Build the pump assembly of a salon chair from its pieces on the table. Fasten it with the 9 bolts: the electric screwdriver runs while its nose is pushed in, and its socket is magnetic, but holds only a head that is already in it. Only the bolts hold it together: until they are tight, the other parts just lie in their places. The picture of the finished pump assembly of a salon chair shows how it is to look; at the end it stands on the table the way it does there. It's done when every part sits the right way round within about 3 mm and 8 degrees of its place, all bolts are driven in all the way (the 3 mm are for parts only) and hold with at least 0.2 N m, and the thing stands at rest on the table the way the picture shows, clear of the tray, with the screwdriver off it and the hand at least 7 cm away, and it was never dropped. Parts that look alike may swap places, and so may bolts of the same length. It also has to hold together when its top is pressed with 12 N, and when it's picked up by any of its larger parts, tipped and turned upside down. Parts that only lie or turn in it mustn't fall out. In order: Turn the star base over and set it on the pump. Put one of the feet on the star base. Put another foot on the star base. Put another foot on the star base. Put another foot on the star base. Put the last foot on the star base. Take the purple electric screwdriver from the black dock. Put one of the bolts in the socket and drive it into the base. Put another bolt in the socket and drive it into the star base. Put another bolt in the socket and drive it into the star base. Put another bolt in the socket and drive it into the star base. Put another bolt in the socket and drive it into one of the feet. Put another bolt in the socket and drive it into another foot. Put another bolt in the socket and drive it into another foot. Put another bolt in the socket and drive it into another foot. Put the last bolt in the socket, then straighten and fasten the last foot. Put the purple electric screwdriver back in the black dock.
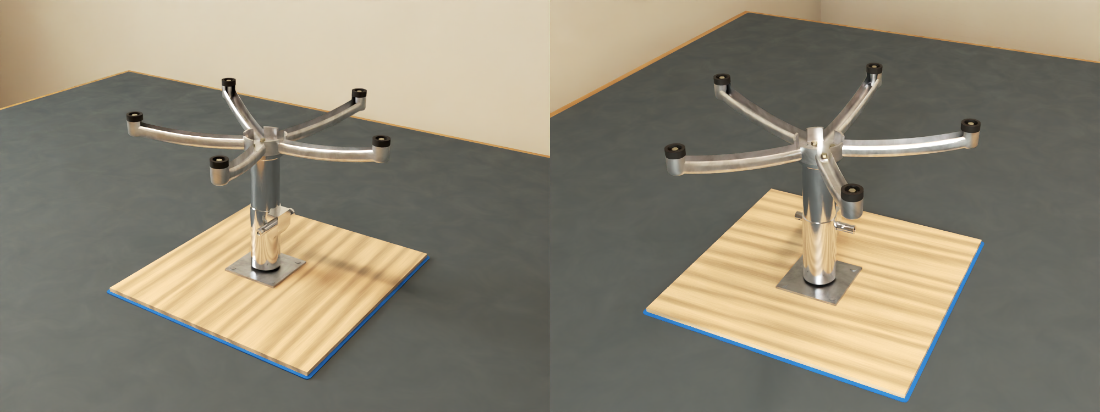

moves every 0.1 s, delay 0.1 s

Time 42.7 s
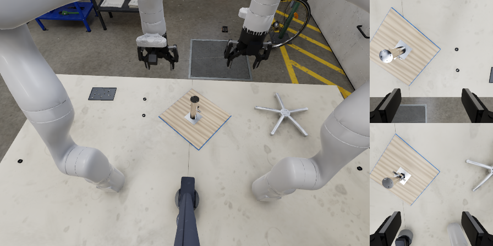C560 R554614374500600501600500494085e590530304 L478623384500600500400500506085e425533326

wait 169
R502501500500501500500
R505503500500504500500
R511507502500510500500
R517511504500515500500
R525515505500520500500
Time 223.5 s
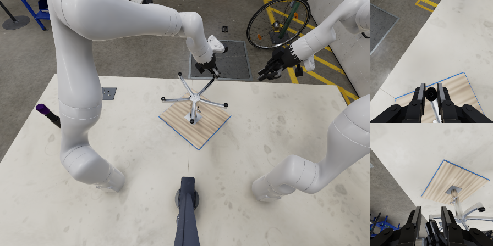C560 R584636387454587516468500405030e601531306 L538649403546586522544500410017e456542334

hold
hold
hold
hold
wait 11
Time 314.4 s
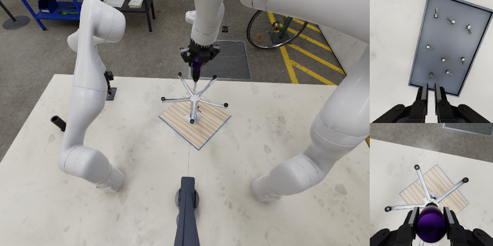C560 R513614381494594534599501514037e578530304 L394694417499600500476500597009e443571375

hold
hold
hold
hold
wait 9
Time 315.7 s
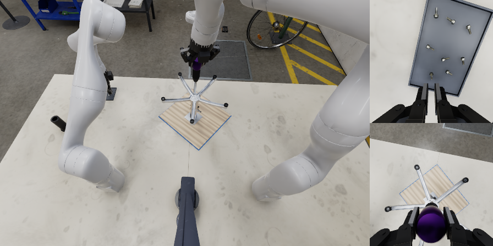C560 R513614381494594534599501514037e578530304 L394694417499600500476500597009e443571375

hold
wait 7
R501500500
R501502500
R501504500
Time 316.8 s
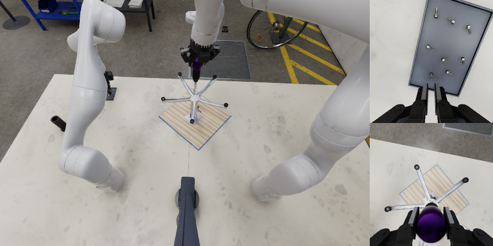C560 R513615381494594534599501514037e578530304 L394694417499600500476500597009e443571375

R501506500
R501507500
R501507500
R500504500
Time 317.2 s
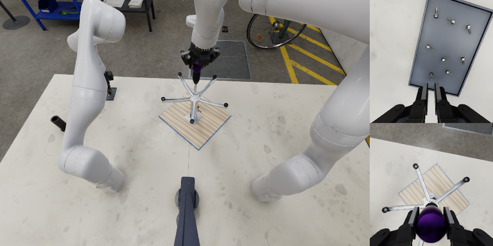C560 R513618381494594534599501514037e578530304 L394694417499600500476500597009e443571375

R500503500
hold
hold
hold
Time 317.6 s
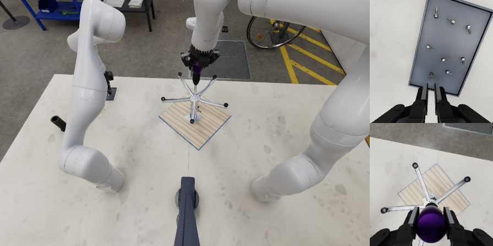C560 R513619381494594534599501514037e578530304 L394694417499600500476500597009e443571375

hold
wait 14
R500500499
R500501499
R500501500
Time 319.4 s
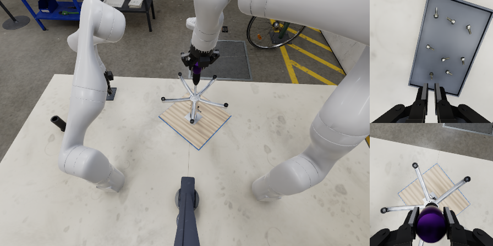C560 R513619381494594534599501514037e578530304 L394694417499600500476500597009e443571375

hold
R500500500
hold
hold
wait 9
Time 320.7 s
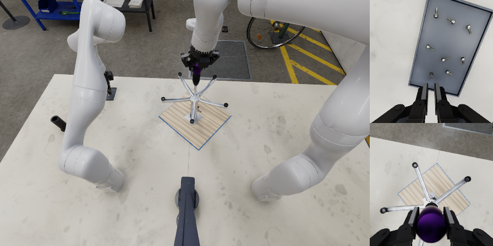C560 R513620381494594534599501514037e578530304 L394694417499600500476500597009e443571375

hold
hold
hold
R500501500
R500502500
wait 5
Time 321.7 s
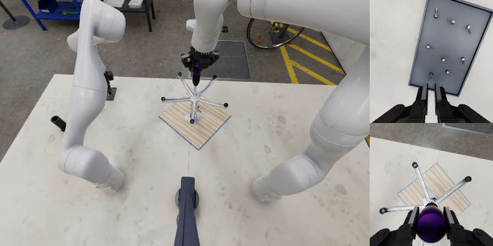C560 R513620381494594534599501514037e578530304 L394694417499600500476500597009e443571375

hold
hold
hold
hold
hold
hold
hold
hold
hold
hold
hold
hold
R500501500
R500502500
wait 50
R500504500
R500505500
R500505500
R500505500
R500506500
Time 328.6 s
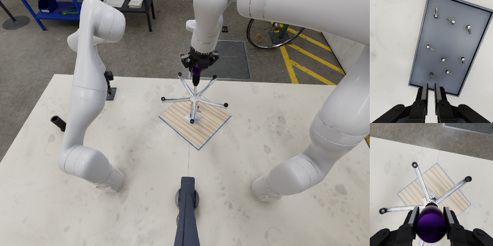C560 R513621381494594534599501514037e578530305 L394694417499600500476500597009e443571375

hold
hold
hold
hold
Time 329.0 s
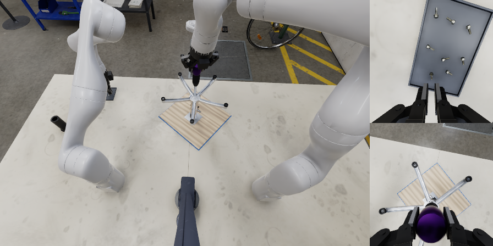C560 R513621381494594534599501514037e577530305 L394694417499600500476500597009e443571375

hold
R501505500
R501506500
L500501500
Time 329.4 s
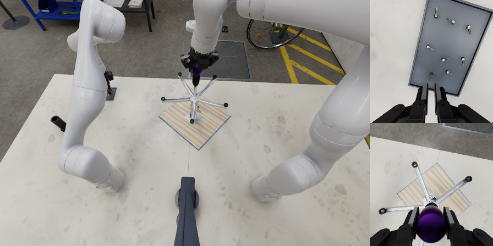C560 R513621381494594534599501514037e577530305 L394694417499600500476500597009e443571375

R500506500 L500503500
L499506500
R500507500 L498508499
L498509499e500507505
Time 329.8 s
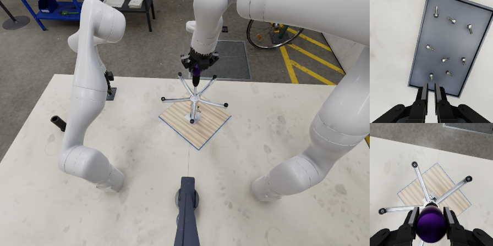C560 R513622381494594534599501514037e577530305 L394695417499600500476500597009e443572375

L499509500
L499508500
L500505500
R501507500 L500503499
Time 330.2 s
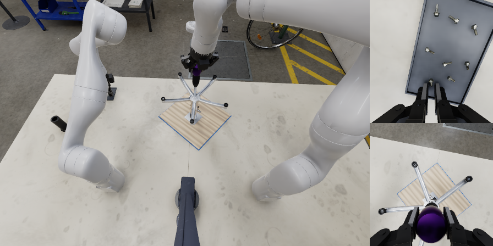C560 R513622381494594534599501514037e577530305 L393699417499600500476500597009e443574377

L500503499500500500497
hold
L500503499500500500495
hold
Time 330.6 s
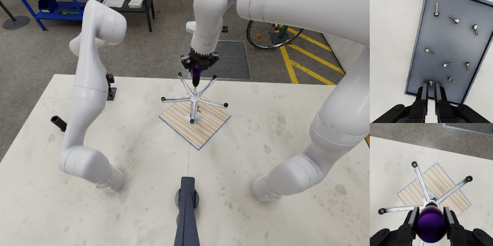C560 R513622381494594534599501514037e577530305 L393699417500600500476500597009e443574377

hold
hold
hold
hold
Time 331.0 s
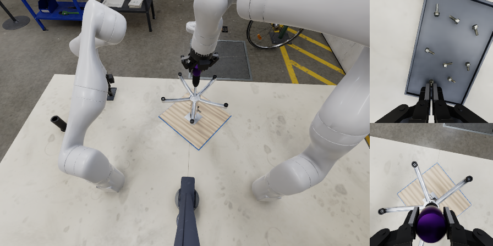C560 R513622381494594534599501514037e577530305 L393699417500600500476499597002e443574377

hold
hold
hold
R500506500
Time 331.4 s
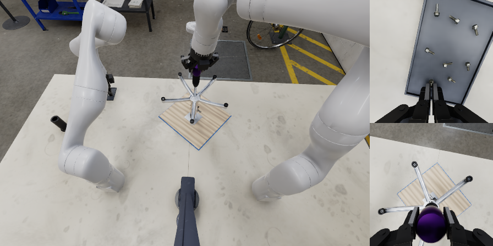C560 R513622381494594534599501514037e577530305 L393699417500600500476499597002e443574377

hold
hold
R501507500
hold
